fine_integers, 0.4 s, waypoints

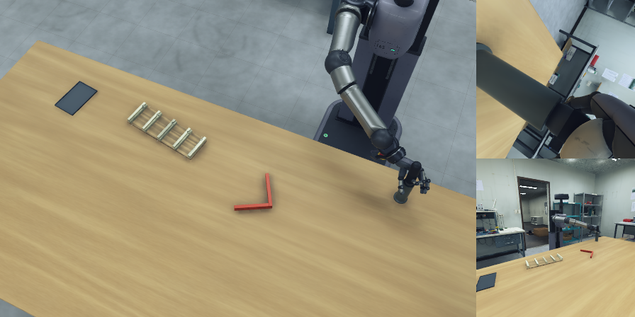R 610 250 118, 78 41 -47, -49 87 -7, 58, tips 13 4 105, 20 74 106, 5 76 106, -9 33 67. Base. Camera 1543 65 1552, -48 -23 -85, -42 91 -1
61028,25015,11820,-5701,19885,2486,5774,1293,418,10454,1990,7351,10553,478,7552,10554,-859,3328,6735,0,0,0

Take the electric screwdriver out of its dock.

60781,24948,11863,-5715,19902,2519,4507,1293,968,10456,1988,6662,10553,525,6751,10556,-836,3342,5535,5,-1,0
